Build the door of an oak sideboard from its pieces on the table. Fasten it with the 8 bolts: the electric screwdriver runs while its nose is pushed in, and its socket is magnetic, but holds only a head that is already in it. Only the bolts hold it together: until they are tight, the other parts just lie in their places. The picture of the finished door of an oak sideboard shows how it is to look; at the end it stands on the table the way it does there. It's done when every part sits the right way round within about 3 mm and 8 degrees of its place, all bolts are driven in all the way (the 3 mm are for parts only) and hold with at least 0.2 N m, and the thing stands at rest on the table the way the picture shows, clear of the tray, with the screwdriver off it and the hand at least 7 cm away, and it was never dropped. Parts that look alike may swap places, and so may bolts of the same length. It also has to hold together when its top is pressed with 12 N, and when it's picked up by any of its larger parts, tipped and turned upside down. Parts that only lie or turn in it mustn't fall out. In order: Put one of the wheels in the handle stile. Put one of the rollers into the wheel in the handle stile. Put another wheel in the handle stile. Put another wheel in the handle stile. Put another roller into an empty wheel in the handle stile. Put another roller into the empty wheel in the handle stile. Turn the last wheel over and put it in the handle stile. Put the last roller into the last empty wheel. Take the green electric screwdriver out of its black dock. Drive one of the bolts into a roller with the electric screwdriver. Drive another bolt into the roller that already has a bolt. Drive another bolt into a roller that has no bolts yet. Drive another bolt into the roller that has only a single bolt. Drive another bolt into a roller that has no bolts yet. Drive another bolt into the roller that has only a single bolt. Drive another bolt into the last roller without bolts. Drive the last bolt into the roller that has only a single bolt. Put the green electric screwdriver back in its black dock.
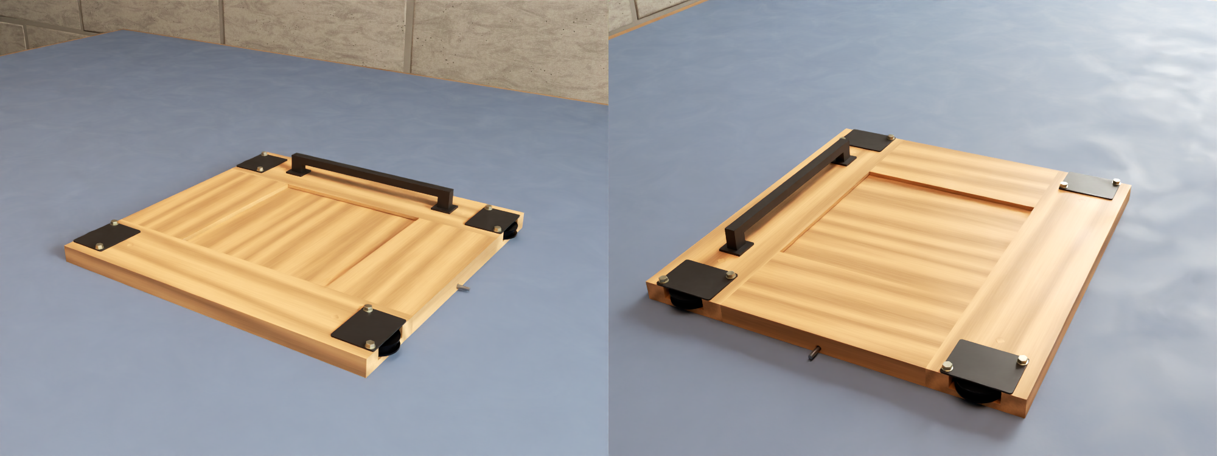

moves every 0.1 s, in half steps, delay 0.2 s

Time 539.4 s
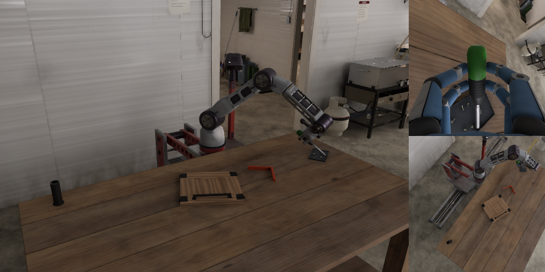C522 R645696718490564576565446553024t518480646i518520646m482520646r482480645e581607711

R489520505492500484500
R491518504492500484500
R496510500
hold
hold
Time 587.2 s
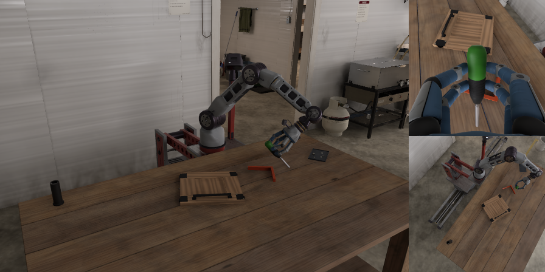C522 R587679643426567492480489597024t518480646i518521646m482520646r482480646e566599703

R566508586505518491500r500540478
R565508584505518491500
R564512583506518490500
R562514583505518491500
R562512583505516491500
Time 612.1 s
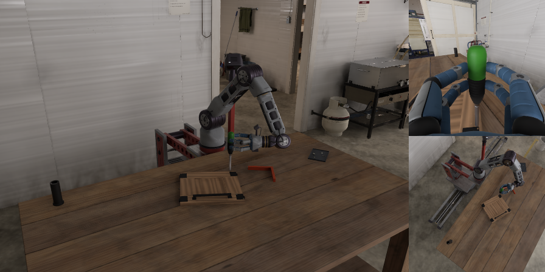C522 R534674650400501500500499600024t519480646i518521646m482520645r482479646e558599695

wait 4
R503500501
R505502502t499530485
hold
R500502500t500530484
R500502500
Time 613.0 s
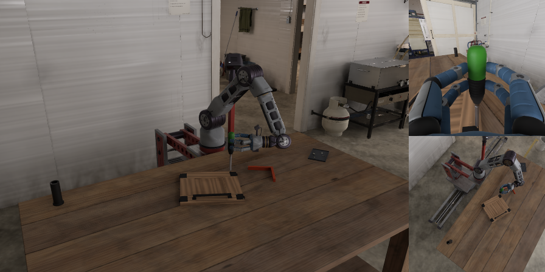C522 R535674650400501500500499600024t518480646i518521646m482520645r482479646e559600695

R500504500
hold
R499502503
R499502503
R500502500
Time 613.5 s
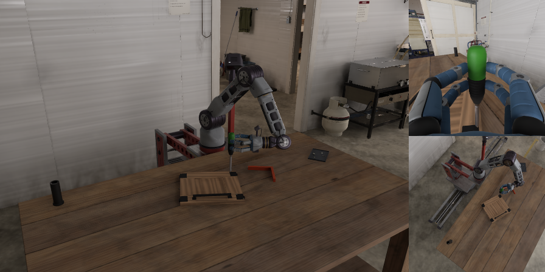C522 R535675650400501500500499600024t518480646i518521646m482520645r482479646e559600695

R499502498
R500504500
hold
R500502500
R500504500
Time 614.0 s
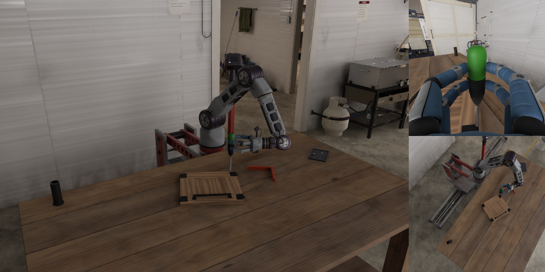C522 R535676650400501500500499600024t518480646i518521646m482520645r482479646e559600694

R500500500
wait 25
Rr501541476
hold
Rm501460477r501541476
Rm501460477r501541476
Rm501460477r501541476
Rm501460477r501541476
Rm501460477r501541476
R500498500m501460477r501541476
Rm501460477r501541476
R500496500m501460477r501541476
Rm501460477r501541476
Rm501460477r501541476
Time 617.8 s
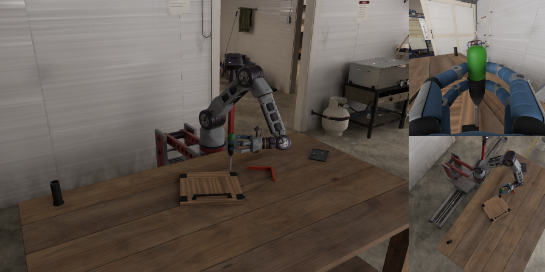C522 R535676650400502500500499600024t519480646i518521646m482520645r482479646e559600694

R503500501m501460477r501541476
Ri501457473m501460477r501541476
R500502500i501457473m501460477r501541476
R500504500m501460477r501541476
R500502500m501460477r501541476
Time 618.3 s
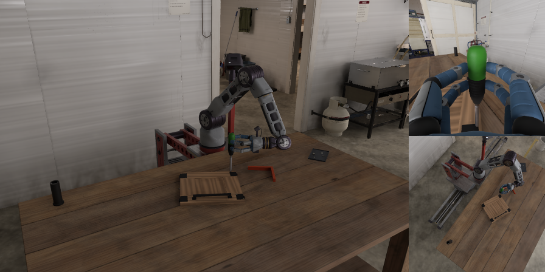C522 R535676650400501500500499600024t519480646i518521646m482520645r482479646e559600694

Rm501460477r501541476
Rm501460477r501541476
Rm501460477r501541476
Rm501460477r501541476
Rm501460477r501541476
Rm501460477r501541476
Rm501460477r501541476
Rm501460477r501541476
Rm501460477r501541476
Rm501460477r501541476
Rm501460477r501541476
Rm501460477r501541476
Rm501460477r501541476
Rm501460477r501541476
Rm501460477r501541476
Rm501460477r501541476
Ri501457473m501460477r501541476
Ri501457473m501460477r501541476
Ri501457473m501460477r501541476
Ri501457473m501460477r501541476
Ri501457473m501460477r501541476
Ri501457473m501460477r501541476
Ri501457473m501460477r501541476
Ri501457473m501460477r501541476
Ri501457473m501460477r501541476
Ri501457473m501460477r501541476
Ri501457473m501460477r501541476
Ri501457473m501460477r501541476
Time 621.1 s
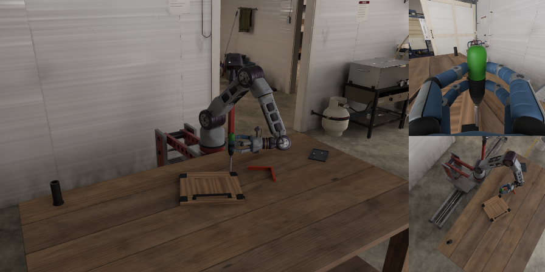C522 R535676650400501500500499600024t519480646i518521646m482520645r482479646e560601694

Ri501457474m501460477r501541476
Ri501457474m501460477r501541476
R500504500i501457473m501460477r501541476
R500508500t499530484i501457473m501460477r501541476
R500508500i501457473m501460477r501541476
R500508500i501457473m501460477r501541476
Ri501457474m501460477r501541476
Ri501457474m501460477r501541476
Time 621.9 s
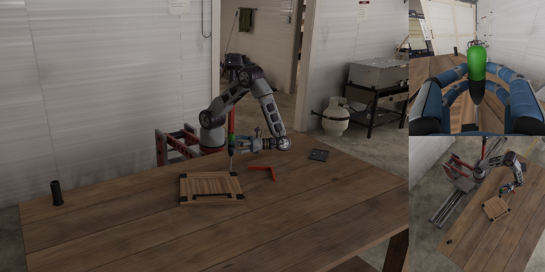C522 R535677650400501500500499600024t518480646i518521646m482520645r482479646e560601694

Ri501457473m501460477r501541476
Ri501457473m501460477r501541476
Ri501457474m501460477r501541476
R500506500t500530484i501457474m501460477r501541476
Ri501457474m501460477r501541476
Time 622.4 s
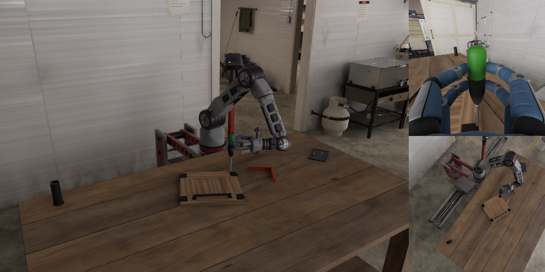C522 R535677650400501500500499600024t518480646i518521646m482520645r482480646e560601694

Ri501457473m501460477r501541476
Ri501457473m501460477r501541476
Ri501457473m501460477r501541476
Ri501457474m501460477r501541476
Ri501457474m501460477r501541476
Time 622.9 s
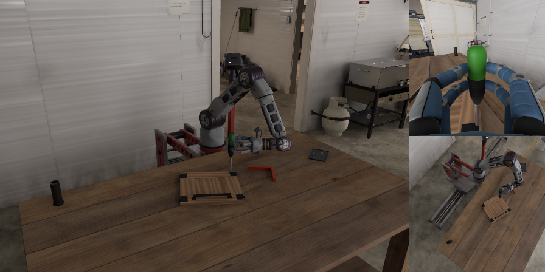C522 R535677650400501500500499600024t518480646i518521646m482520645r482480646e560601694

Ri501457474m501460477r501541476
Rm501460477r501541476
R500506500m501460477r501541476
Rm501460477r501541476
Rm501460477r501541476
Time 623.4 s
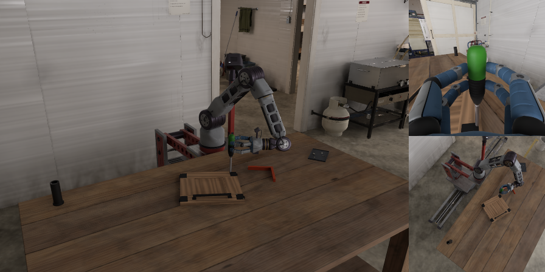C522 R535677650400501500500499600024t518480646i518521646m482520645r482480646e560601694

Rm501460477r501541476
Ri501457474m501460478r501541476
Ri501457474m501460478r501541476
Ri501457474m501460478r501541476
R500506500i501457474m501460477r501541476
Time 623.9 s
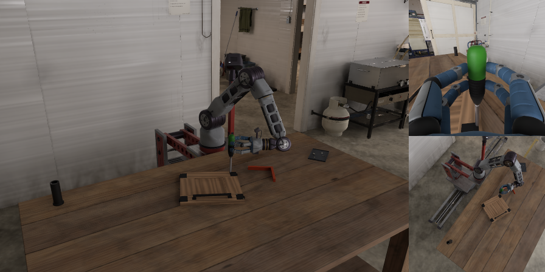C522 R535677650400501500500499600024t518480646i518521646m482520646r482480646e560602694

Ri501457474m501460477r501541476
Ri501457474m501460477r501541476
Ri501457474m501460477r501541476
Ri501457474m501460477r501541476
Rm501460477r501541476
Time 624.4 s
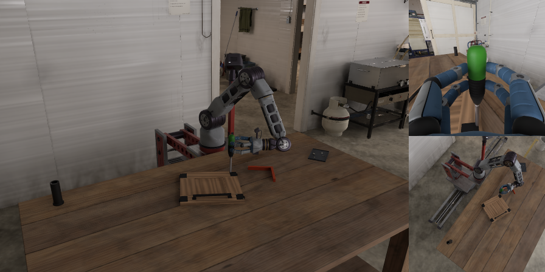C522 R535678650400501500500499600024t518480646i518521646m482520646r482480646e560602693

Rt500528486i501455472m501457474r501538479
Ri501454471m501457474r501538479
Ri501454471m501457474r501538479
Rm501458475r501539478
Rr501539478
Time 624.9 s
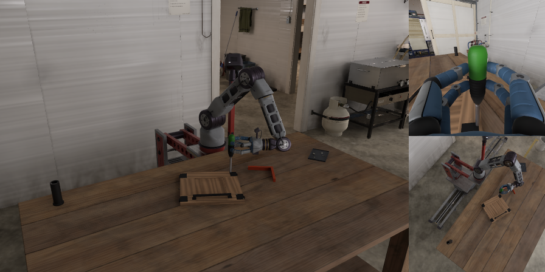C522 R535678650400501500500499600024t518481645i518522647m482521646r482480645e560602694

Rr501539478
hold
hold
hold
hold
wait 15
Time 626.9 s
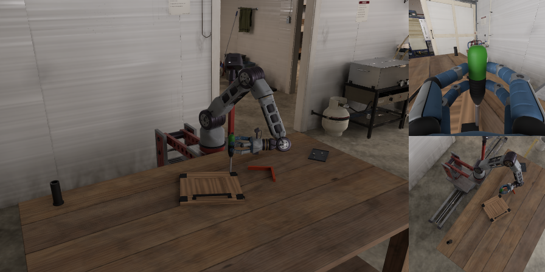C522 R535678650400501500500499600024t518481645i518521646m482521646r482480645e560602693

hold
Rr500539479
hold
Ri500455471
hold
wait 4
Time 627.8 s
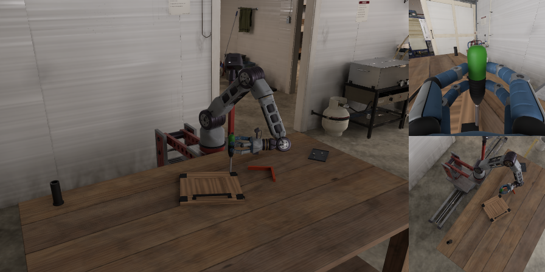C522 R535678650400501500500499600024t518481646i518521646m482520646r482480645e560602693

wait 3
R496500500500500496500
R487494500500500491500
R474494501502500481500
R462498500502500472500
R455500499500500467500i500456472r500540478
R455502499500500467500
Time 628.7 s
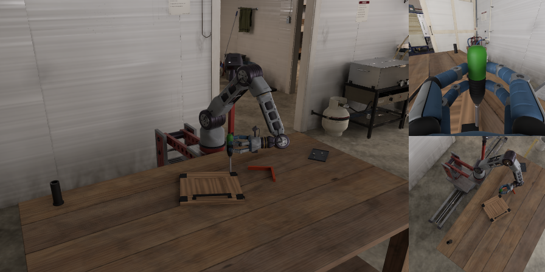C522 R532677650400508500500499600024t518481646i518521646m482520646r482480645e557598696

R457504498501500469500
R462504498501500471500
R469502499500500476500
R476500500500500482500
R482494500501500488500
